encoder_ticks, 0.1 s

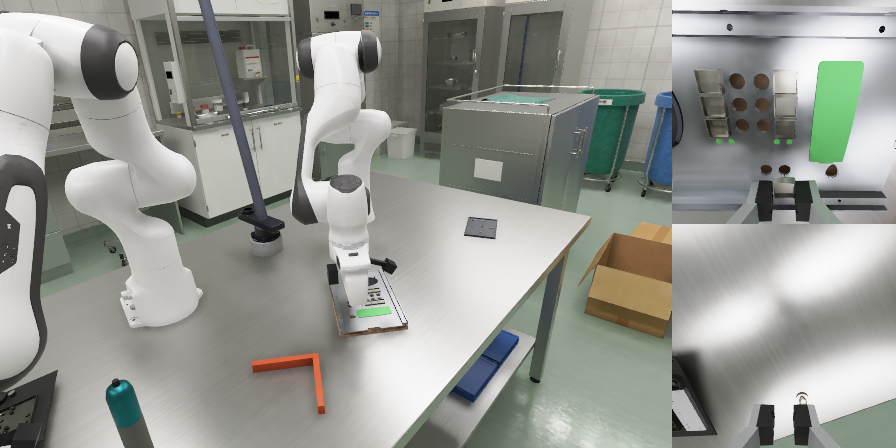R joints -23 24 -27 128 26 39 -132, 391 -755 86, 0 15 -99, 88 -47 -7, 14. L joints 58 31 -7 124 9 25 -84, 420 -69 43, 0 0 -100, 78 -62 0, 15. Camera 964 -655 585, -64 65 -41, 73 69 -5
1783,2326,1744,3508,2347,2497,541,14,2710,2405,1963,3454,2147,2337,1088,15

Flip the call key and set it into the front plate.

1747,2381,1760,3476,2350,2422,390,14,2710,2405,1964,3453,2147,2338,1088,0
